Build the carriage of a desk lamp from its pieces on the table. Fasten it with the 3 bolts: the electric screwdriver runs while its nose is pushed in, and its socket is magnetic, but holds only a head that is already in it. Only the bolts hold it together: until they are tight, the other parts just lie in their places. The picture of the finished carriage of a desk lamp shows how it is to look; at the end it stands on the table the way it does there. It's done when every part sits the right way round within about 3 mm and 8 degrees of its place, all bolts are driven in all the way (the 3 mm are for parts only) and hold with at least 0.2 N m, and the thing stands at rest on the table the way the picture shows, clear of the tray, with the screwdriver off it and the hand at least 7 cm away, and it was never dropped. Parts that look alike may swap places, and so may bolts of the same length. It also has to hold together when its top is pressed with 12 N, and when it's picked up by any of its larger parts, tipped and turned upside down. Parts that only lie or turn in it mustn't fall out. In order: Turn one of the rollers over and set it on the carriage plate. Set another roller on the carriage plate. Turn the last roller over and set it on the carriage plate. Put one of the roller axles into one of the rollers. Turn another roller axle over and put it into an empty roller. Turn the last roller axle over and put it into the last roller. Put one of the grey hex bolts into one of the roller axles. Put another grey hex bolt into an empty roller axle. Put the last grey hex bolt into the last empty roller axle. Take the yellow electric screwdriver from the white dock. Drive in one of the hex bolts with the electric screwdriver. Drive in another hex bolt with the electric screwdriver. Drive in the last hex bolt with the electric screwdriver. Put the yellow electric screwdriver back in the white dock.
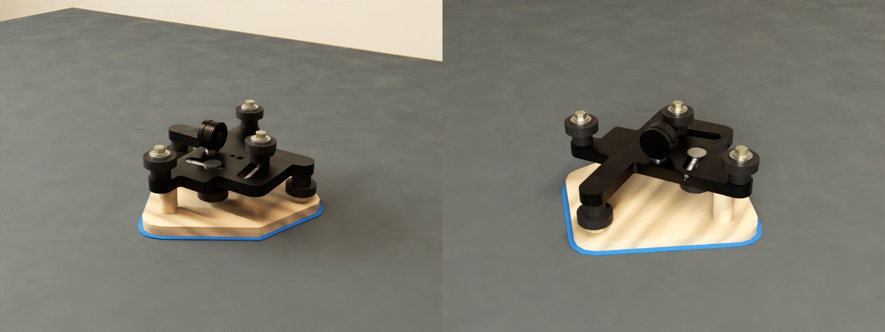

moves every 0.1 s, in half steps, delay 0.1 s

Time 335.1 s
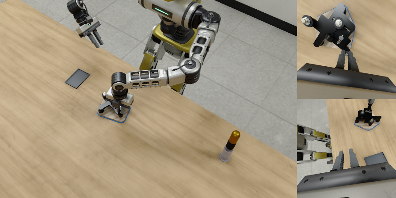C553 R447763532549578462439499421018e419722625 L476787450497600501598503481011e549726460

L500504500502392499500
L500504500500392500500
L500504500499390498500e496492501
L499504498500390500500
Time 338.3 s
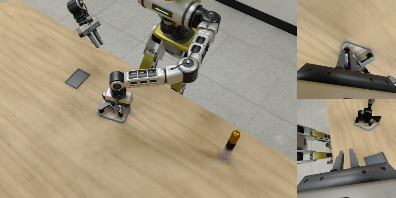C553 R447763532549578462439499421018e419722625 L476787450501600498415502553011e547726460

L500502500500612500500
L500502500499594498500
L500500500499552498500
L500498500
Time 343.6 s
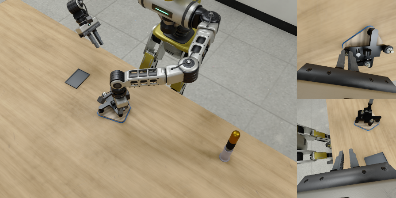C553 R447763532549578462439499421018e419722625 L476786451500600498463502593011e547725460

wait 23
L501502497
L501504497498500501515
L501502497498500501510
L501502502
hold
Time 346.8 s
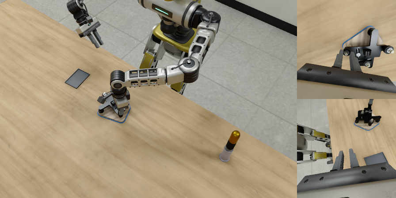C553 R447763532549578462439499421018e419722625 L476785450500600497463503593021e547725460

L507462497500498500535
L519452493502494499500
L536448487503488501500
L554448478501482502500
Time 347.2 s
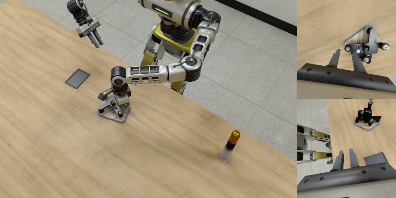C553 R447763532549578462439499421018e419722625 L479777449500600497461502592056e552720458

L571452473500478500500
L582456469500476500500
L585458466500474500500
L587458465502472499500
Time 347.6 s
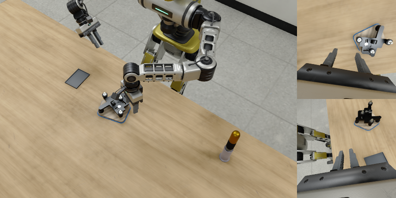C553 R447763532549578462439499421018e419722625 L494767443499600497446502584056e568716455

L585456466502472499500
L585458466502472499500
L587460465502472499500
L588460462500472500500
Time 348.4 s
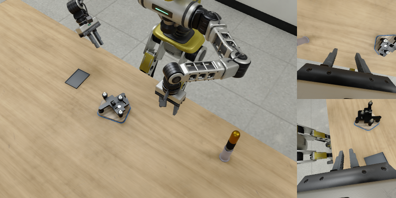C553 R447763532549578462439499421018e419722625 L534748427500600499415500552056e597712458

L590468466499472498500
L592476465499472498500
L590486462500472500500
L592494461500472500500
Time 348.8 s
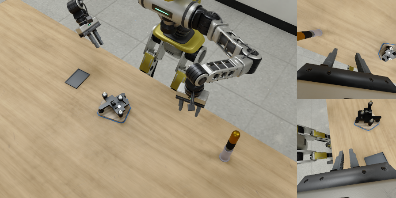C553 R447763532549578462439499421018e419722625 L551743420500600498407501536056e608711462

L595500462502472499500
L595502462502472499500
L594500460500474500500
L593498463499474498500
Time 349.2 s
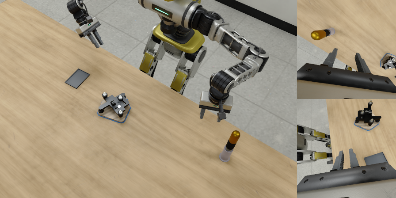C553 R447763532549578462439499421018e419722625 L574743411500600500401500513056e614713465

L585498466499474498500
L574500470500478500500
L557502476500484500500
L539500483499488498500
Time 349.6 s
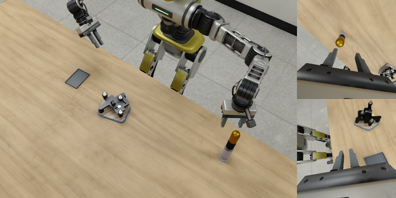C553 R447763532549578462439499421018e419722625 L589743405500600500400500498056e616713467

L520500490
L507500497
hold
hold
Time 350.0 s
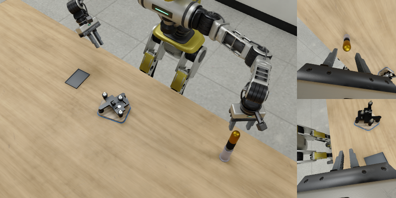C553 R447763532549578462439499421018e419722625 L593743403501600500400501494056e616713467

hold
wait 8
L499506498
L499516498500500500491
L499530498
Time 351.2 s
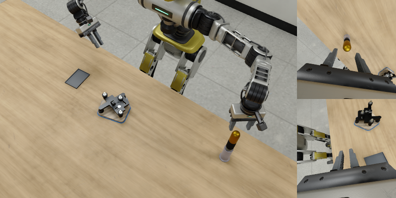C553 R447763532549578462439499421018e419722625 L593744403501600500400501494056e617714467

L497546499e511506507
L497558499
L499560498
L501562497
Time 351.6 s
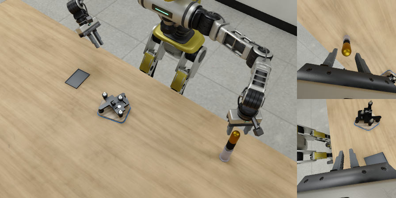C553 R447763532549578462439499421018e419722625 L592754403501600500400501495047e619716468

L501560497
L500550500
L501540502
L500526500
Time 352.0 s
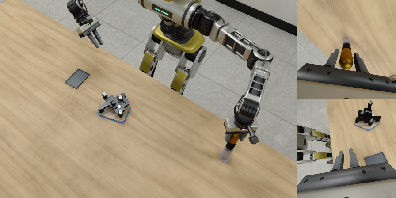C553 R447763532549578462439499421018e419722625 L593767402501600500400501494047e620719469

L500514500
hold
L500502500
L500500500500500500460
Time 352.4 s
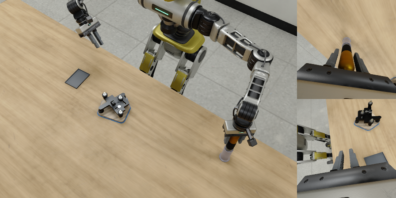C553 R447763532549578462439499421018e419722625 L593768402501600500400501494047e620719469

L500500500500500500460
L500500500500500500460
L500500500500500500490
L500500500500500500490
L500500500500500500490
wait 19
L500496500
L500488500
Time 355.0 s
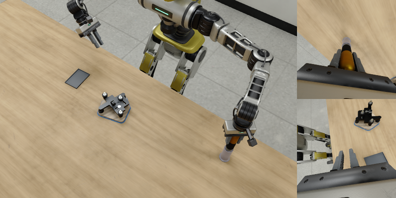C553 R447763532549578462439499421018e419722625 L593768402501600500400501494034e620719469

L500474500
L500454500
L500438500
L500424500
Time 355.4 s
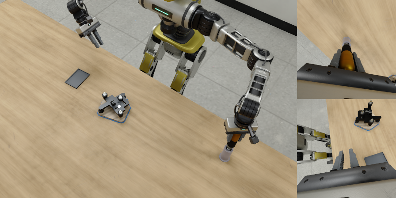C553 R447763532549578462439499421018e419722625 L593760402501600500400501494034e620718468

L495420504
L483426511
L468442518500502500500
L449460530500504500500
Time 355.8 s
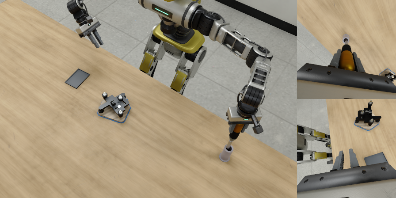C553 R447763532549578462439499421018e419722625 L588744405501600500400501495034e617714467

L432476541500506500500
L420488547500508500500
L413496552500508500500e492494496
L407500554501508502500
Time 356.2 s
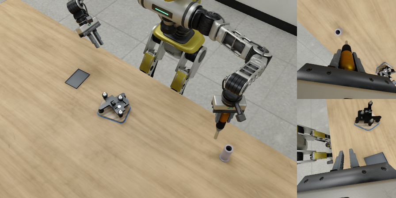C553 R447763532549578462439499421018e419722625 L573742414501600499400501500034e616713466

L405498555501508502500
L407498554500508500500
L407500554502508499500
L407500554503508501500
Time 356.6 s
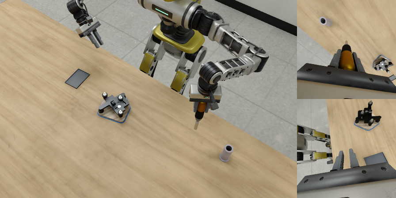C553 R447763532549578462439499421018e419722625 L550743427501600500400501507034e610712463

L407498554501508502500
L407498554500508500500e450484480
L407498554500508500500
L409498553501508502500
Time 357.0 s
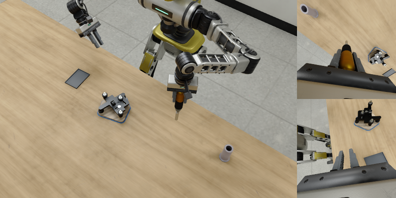C553 R447763532549578462439499421018e419721625 L533743437501600499401501512034e599709459

L409498553501508502500
L408498552500508500500
L406498552500508500500e421482494
L407498554500506500500
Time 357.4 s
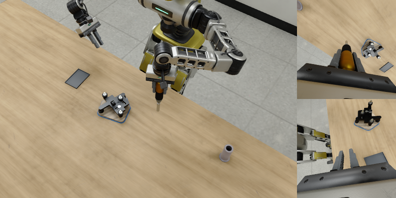C553 R447763532549578462439499421018e419721625 L510743450500600500402500518034e583707456

L409496553500506500500
L409498553501508502500
L409500553499508503500
L409500553498508501500
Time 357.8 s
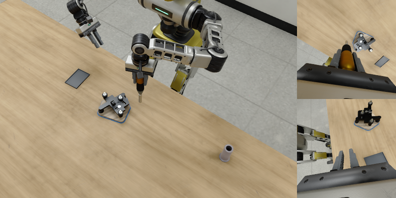C553 R447763532549578462439499421018e419722625 L493743460500600500403500523034e564704457

L415502551500508500500
L425508545500506500500
L442514534501506502500
L462518523
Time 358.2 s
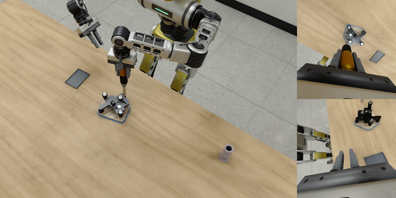C553 R447763532549578462439499421018e419722625 L476745470500600500404500528034e548704462

L477520513e481502507
L491516505
L499510503
L502504499
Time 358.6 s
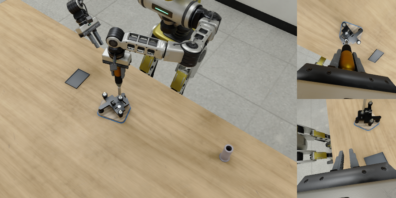C553 R447763532549578462439499421018e419721625 L474749471500600500404500528034e545705463

hold
hold
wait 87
L500500500
L500504500
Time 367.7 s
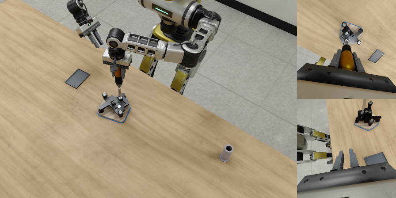C553 R447763532549578462439499421018e419721625 L474749471500600500404500528034e546705463

L500506500
L500506500
L500504500
L502504499
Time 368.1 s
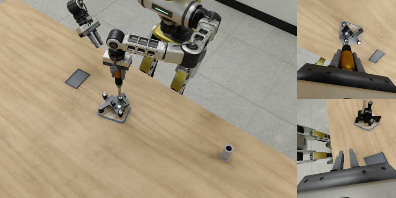C553 R447763532549578462439499421018e419721625 L474751471500600500404500528034e546706462

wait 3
L500500500
hold
hold
L500502500
L500506500
L500510500
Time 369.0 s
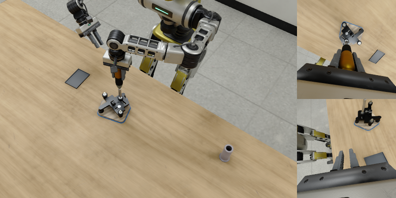C553 R447763532549578462439499421018e419721625 L474751471500600500404500528034e546706462

L500512500
L500512500
L500512500
L501514497
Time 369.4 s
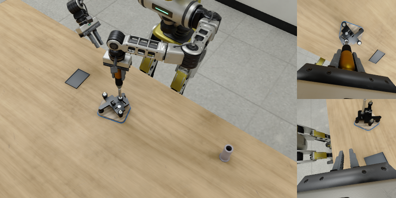C553 R447763532549578462439499421018e419721625 L474752472500600501404499528034e546707462

L499514496
hold
hold
hold
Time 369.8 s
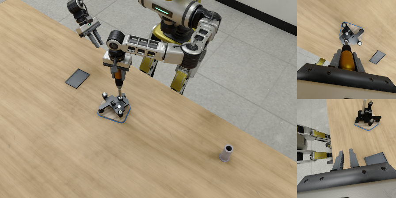C553 R447763532549578462439499421018e419721625 L474752472500600500404500529034e546707462

hold
hold
Le502520495
hold
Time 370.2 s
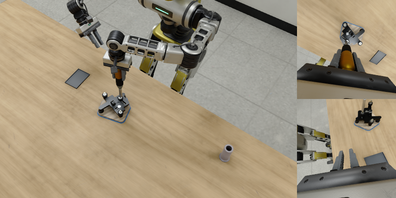C553 R447763532549578462439499421018e419721625 L474752471500600499404500528034e546708462

L499510498
L500498500
L500494500
L500490500
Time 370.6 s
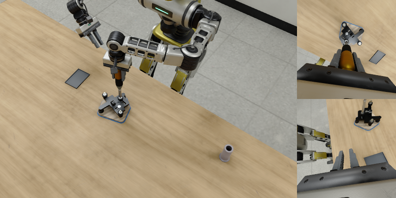C553 R447763532549578462439499421018e419721625 L474752471500600500404500528034e546709462

L500484500
L500480500
L500482500
L500490500
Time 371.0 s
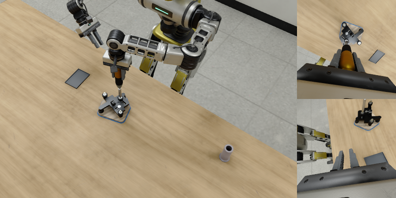C553 R447763532549578462439499421018e419721625 L474750471500600500404500528034e545707462

hold
hold
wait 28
L500500500
L501502502
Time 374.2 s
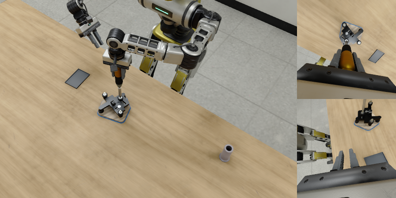C553 R447763532549578462439499421018e419721625 L474749471500600500404500528034e545707462

L501504502
L500506500
L500506500
L500504500
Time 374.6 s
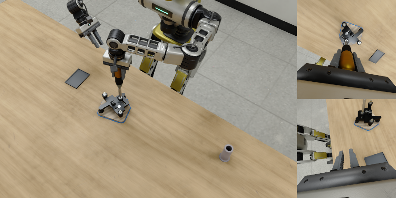C553 R447763532549578462439499421018e419721625 L474751471500600500404500528034e546708462

hold
L500500500
hold
hold
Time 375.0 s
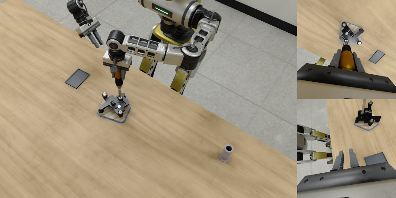C553 R447763532549578462439499421018e419721625 L474751471500600500404500528034e546708462

hold
hold
hold
L500502500
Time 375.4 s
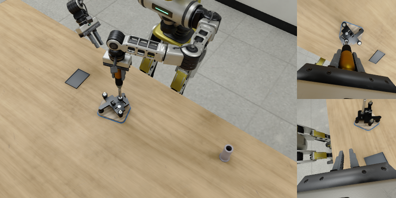C553 R447763532549578462439499421018e419721625 L474751471500600500404500528034e546708462

L500508500
L500510500
L500512500
L500516500
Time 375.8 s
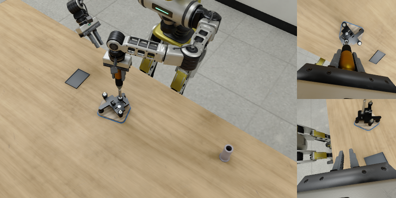C553 R447763532549578462439499421018e419721625 L474753471500600500404500528034e546709462

hold
L500512500
L500514500
hold
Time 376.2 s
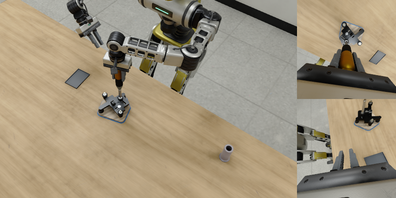C553 R447763532549578462439499421018e419721625 L474753471500600500404500528034e546709462

hold
hold
hold
Le499514498
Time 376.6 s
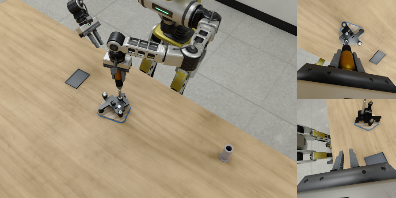C553 R447763532549578462439499421018e419721625 L474753471500600500404500528034e546709462

L500512500
L500514500
hold
L500516500
